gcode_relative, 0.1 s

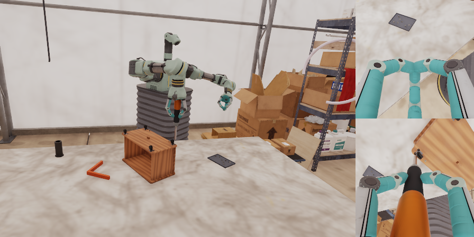R 537 -486 339, 1 3 -100, -100 -3 -1, 22, tips 0 -21 144, 16 9 144, -15 9 144. L 463 151 239, 27 -76 -59, -77 -54 34, 0, tips 0 4 133, 4 -4 133, -5 -3 133. Base. Camera 1273 -1397 705, -59 74 -31, 77 64 6

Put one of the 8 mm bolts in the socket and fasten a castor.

T1 G91 G1 X0.2 Y-0.4 Z-3.7 A0.0 B0.0 C0.0 S6.9
T2 G91 G1 X0.0 Y0.0 Z0.0 A0.0 B0.0 C0.0 S18.0
